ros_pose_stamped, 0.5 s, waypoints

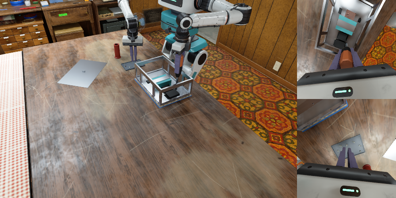R 466 1 814, -5 -6 -100, 74 -68 0, 10. L 454 405 928, 0 0 -100, -94 -35 0, 34. Base. Camera 1174 1041 1522, -48 -59 -65, -78 63 0
right_pose: {position: {x: 0.4662, y: 0.0008, z: 0.8140}, orientation: {x: 0.915, y: 0.401, z: -0.034, w: 0.016}}
right_gripper: {position: 0.0096}
left_pose: {position: {x: 0.4538, y: 0.4052, z: 0.9279}, orientation: {x: 0.822, y: -0.570, z: 0.000, w: 0.001}}
left_gripper: {position: 0.0338}
base: {forward: 0.0000, left: 0.0000, turn_left: 0.000}

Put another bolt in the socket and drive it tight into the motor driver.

right_pose: {position: {x: 0.4662, y: 0.0007, z: 0.8118}, orientation: {x: 0.914, y: 0.405, z: -0.030, w: 0.012}}
right_gripper: {position: 0.0098}
left_pose: {position: {x: 0.4558, y: 0.4041, z: 0.9272}, orientation: {x: 0.822, y: -0.570, z: 0.000, w: 0.001}}
left_gripper: {position: 0.0238}
base: {forward: 0.0002, left: -0.0002, turn_left: -0.001}
